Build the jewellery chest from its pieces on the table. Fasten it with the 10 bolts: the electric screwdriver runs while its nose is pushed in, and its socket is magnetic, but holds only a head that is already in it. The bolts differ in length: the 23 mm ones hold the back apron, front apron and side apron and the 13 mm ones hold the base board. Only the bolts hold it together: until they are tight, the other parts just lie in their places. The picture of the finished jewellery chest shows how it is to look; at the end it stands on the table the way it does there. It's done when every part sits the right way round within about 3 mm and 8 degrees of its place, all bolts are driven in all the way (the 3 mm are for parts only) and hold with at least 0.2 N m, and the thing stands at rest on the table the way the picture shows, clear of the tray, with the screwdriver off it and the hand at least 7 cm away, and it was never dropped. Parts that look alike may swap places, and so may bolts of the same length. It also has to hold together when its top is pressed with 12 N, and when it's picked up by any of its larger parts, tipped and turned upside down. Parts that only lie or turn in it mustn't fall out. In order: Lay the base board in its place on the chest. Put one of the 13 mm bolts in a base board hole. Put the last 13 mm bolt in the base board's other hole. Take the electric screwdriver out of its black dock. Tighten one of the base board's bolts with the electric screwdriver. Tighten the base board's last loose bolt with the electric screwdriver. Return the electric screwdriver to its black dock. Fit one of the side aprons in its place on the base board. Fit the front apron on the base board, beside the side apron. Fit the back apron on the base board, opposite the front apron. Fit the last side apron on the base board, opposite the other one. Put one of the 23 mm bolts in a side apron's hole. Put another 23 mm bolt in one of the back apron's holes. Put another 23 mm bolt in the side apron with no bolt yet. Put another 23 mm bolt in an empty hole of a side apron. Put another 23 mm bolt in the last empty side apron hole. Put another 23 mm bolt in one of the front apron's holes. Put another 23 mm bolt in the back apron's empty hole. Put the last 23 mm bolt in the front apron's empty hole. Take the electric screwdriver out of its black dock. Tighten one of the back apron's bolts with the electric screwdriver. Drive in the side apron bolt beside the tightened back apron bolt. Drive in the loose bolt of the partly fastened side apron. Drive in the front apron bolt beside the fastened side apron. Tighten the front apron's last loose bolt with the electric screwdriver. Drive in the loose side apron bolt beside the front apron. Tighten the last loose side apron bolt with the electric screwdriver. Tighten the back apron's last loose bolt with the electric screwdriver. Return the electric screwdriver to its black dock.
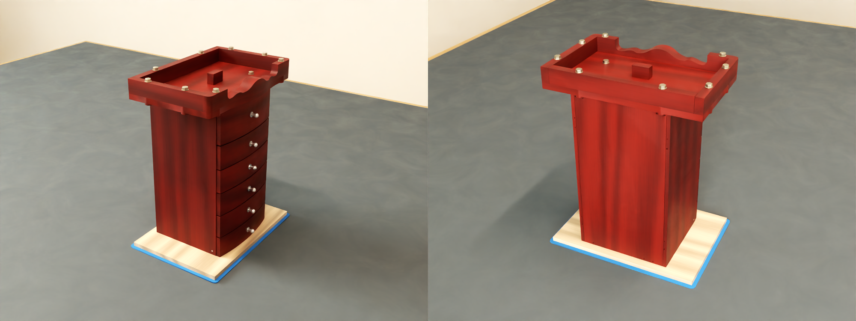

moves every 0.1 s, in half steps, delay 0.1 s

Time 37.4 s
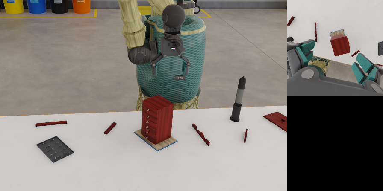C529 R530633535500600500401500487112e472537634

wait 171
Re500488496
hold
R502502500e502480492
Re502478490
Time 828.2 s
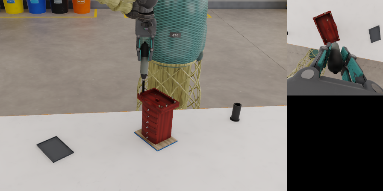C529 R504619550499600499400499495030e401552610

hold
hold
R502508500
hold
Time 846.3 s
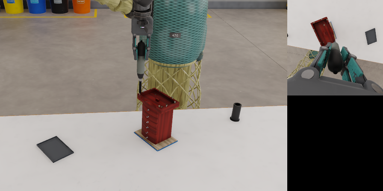C529 R501616543500600499400500495030e401552610

R500500502
hold
R502500502
R502500502
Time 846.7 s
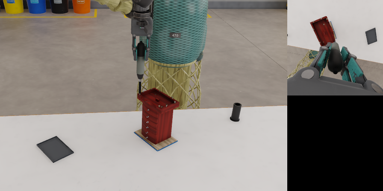C529 R501616543500600499400500495030e401552610

hold
hold
hold
hold
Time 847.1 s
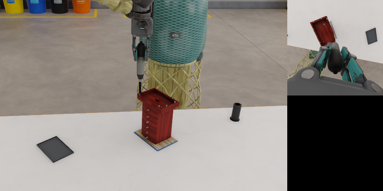C529 R501617543500600499400500495030e401552610

hold
hold
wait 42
R500500500
R500502500
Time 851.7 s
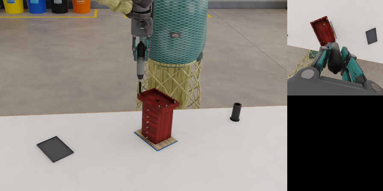C529 R501617543500600499400500495030e401552610

R502504502
R502506502
R502508500
R500508500
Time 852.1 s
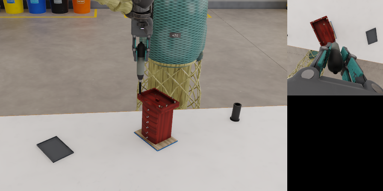C529 R501617543500600499400500495030e401552610

R500510500
hold
R502508500
R502508500
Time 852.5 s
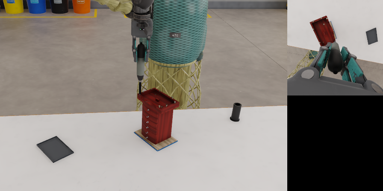C529 R501618543500600499400500495030e401553610

hold
R500508500
hold
R500508500
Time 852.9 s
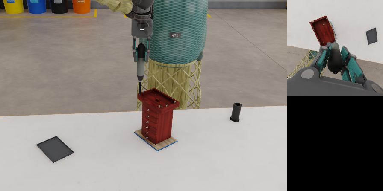C529 R501618543499600499400499495030e401553610

hold
hold
R500508500
hold
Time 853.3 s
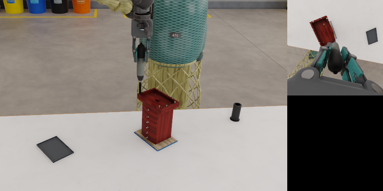C529 R501618543500600499400500495030e401553610

hold
R502508500
hold
R500508500
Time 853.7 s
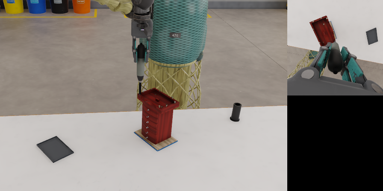C529 R501618543500600499400500495030e401553610

R500508500
hold
hold
hold
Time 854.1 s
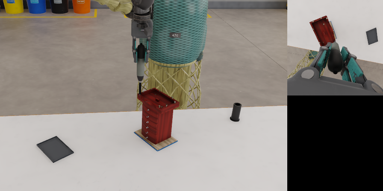C529 R501618543500600499400500495030e401553610

R500508500
hold
R500508500
hold
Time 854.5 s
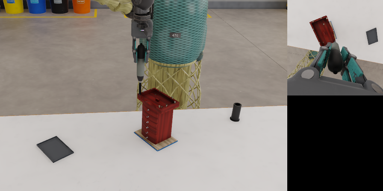C529 R501619543500600499400500495030e401553610

hold
hold
R500508500
hold
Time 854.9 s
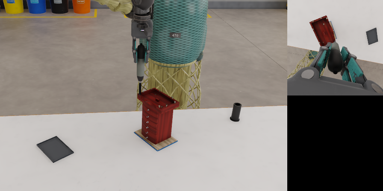C529 R501619543500600499400500495030e401553610

hold
R502508500
hold
R500508500
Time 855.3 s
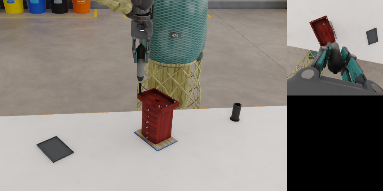C529 R501619543500600499400500495030e401553610

R500508500
hold
hold
hold
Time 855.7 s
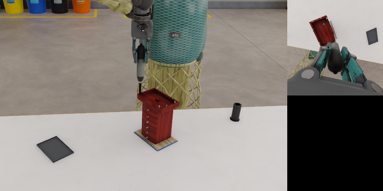C529 R501619543500600499400500495030e401553610

hold
R500508500
hold
hold
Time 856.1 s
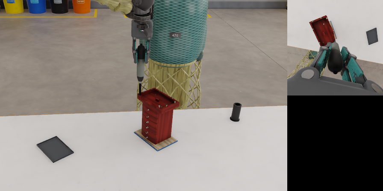C529 R501619543500600499400499495030e401553610

hold
R502508500
hold
hold
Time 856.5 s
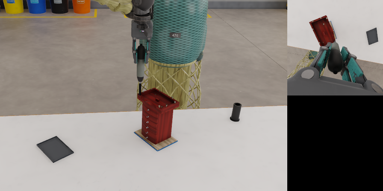C529 R501619543499600499400499495030e401553610

hold
hold
hold
hold
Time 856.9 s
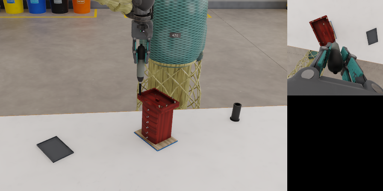C529 R501619543499600499400499494030e401553610

hold
hold
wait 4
R500504500
R500500500
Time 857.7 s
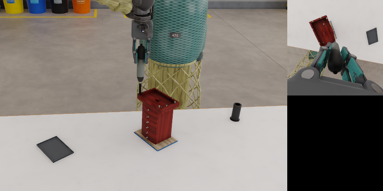C529 R501619543499600499400499495030e401553610

R500498500
R500496500
R500494500
R502490500
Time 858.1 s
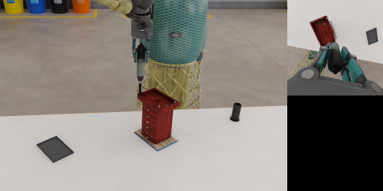C529 R501619543500600499400500495030e401552610

R505482495
R510472490e509494492
R524474474
R537482453
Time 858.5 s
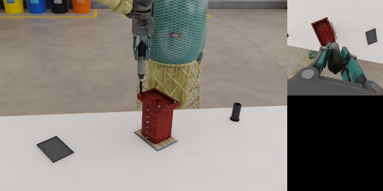C529 R502615541500600499400500495030e402552609

R550490435
R559492427e563494443
R557492429
R550496439
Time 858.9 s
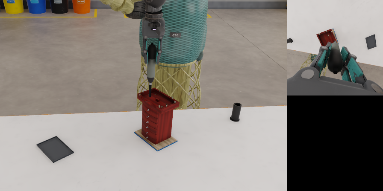C529 R513613527499600500400499495030e414549599

R539498453
R529498467e532506476
R519502479
R510508488
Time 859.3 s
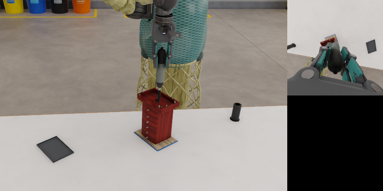C529 R521613518499600500400499495030e424549591

R505506495
hold
hold
R500496500
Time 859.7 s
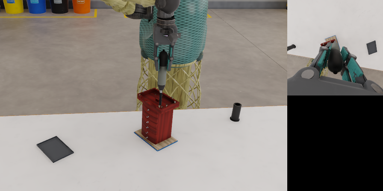C529 R522615516500600499400499495030e426550590

hold
hold
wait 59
R500498502
R499500504
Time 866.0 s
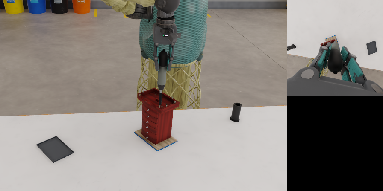C529 R521614516500600499400500495030e426550590

R499502506
R497504509
R499504508
hold
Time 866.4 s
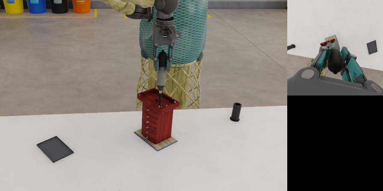C529 R521616518500600499400500495030e425550590

R500500502
hold
R502500502
hold
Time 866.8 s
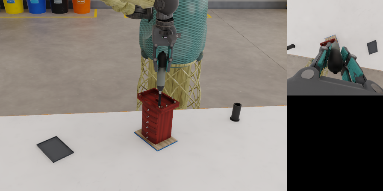C529 R521616518500600499400500495030e425550590

hold
R500500500
hold
hold
